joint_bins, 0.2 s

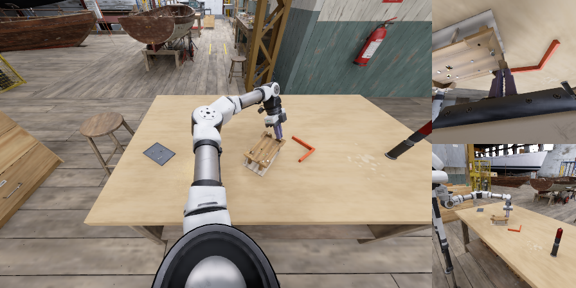R joints -10 97 97 62 51 83 -95, 773 -314 104, -34 -36 -87, 72 -70 1, 6. Torso joints 555. Base. Head 0 46. Camera 250 0 588, 69 0 -72, 0 -100 0

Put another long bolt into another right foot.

128 127 128 128 128 127 128 49 128 128 128 128 128 128
